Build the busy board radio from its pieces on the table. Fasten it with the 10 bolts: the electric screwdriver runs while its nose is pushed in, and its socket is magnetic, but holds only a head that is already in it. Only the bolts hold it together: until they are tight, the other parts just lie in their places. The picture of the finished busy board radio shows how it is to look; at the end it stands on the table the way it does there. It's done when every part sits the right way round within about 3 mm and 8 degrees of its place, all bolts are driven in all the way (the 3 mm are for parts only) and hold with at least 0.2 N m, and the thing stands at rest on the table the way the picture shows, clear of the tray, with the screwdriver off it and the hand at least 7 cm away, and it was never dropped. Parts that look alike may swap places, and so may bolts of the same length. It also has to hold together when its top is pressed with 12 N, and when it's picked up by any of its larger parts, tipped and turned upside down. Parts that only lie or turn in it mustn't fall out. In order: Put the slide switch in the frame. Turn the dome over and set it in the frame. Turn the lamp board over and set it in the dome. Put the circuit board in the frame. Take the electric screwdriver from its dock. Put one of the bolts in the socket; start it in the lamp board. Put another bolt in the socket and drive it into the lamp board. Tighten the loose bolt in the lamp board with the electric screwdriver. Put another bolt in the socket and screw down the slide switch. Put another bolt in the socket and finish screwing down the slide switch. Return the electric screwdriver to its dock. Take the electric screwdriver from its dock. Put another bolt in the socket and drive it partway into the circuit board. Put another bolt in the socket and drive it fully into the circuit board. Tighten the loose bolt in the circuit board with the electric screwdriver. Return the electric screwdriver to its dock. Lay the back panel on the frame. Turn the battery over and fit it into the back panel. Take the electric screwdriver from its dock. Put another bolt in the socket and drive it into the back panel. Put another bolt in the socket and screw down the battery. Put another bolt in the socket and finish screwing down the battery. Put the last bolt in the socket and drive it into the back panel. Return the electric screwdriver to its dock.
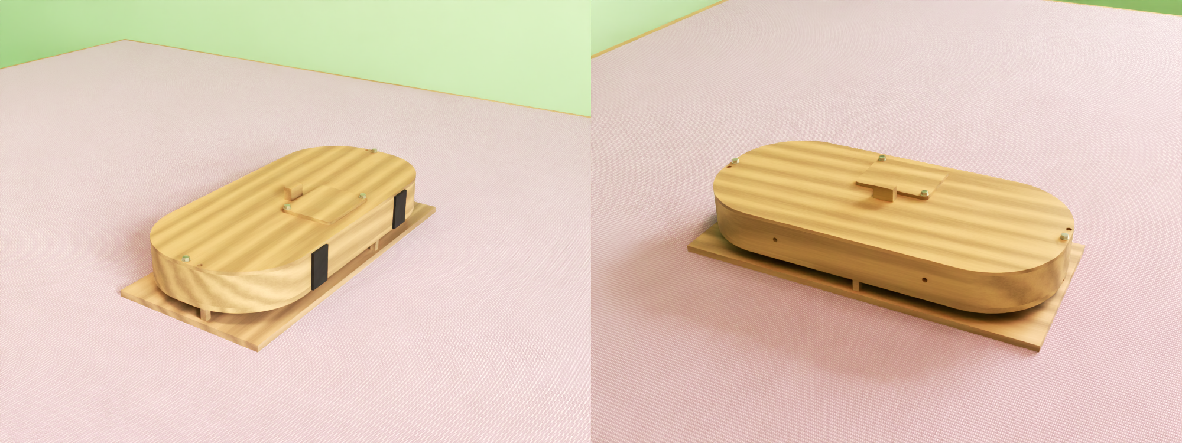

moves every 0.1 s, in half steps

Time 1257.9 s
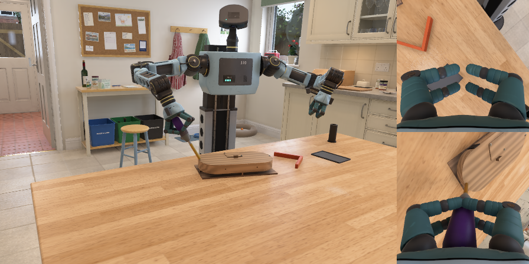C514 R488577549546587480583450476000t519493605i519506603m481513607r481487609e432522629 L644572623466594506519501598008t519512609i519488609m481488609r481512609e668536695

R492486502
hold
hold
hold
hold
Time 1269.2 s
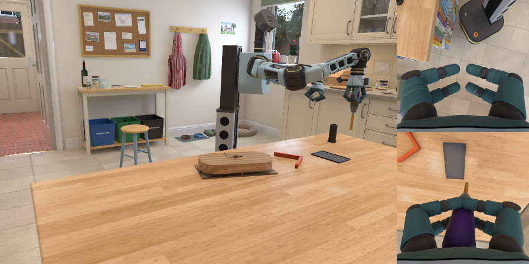C514 R678551597499600492578506562000t519493604i519506603m481512607r481487609e609521595 L694572758475594475430501572008t519512609i519488609m481488609r481512609e647536820

B502503512
hold
hold
hold
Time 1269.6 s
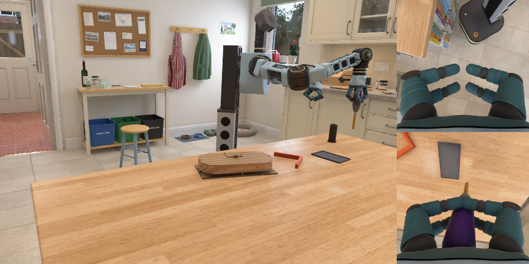C514 R683551601499600492576506565000t519493604i519506603m481512607r481487609e612521596 L693572763476594474428501569008t519512609i519488609m481488609r481512609e646536822

hold
hold
hold
hold
hold
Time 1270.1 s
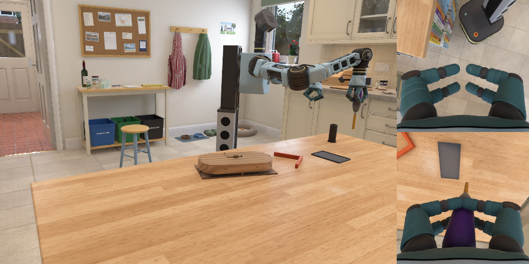C514 R682551601499600492576506565000t519493604i519506603m481512607r481487609e612521596 L693572763476594474428501569008t519512609i519488609m481488609r481512609e646536822

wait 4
Rt500504497i500494496
R499496510m500487490r500515487
R498498522i500495496e506494503
R501498547t500503498i500495497r500514488e509486504
